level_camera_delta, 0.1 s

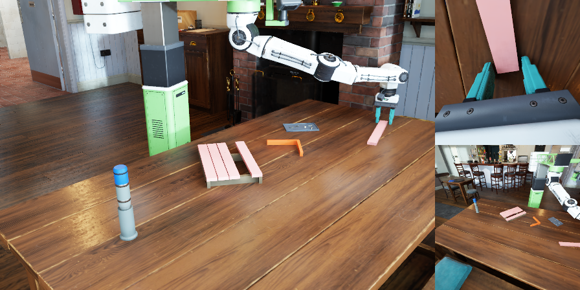R 753 613 1822, 0 100 0, -88 0 48, 47. Base. Camera 625, -1 36 93, 100 3 0

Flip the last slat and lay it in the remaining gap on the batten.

R500500500500500500496 B500500500
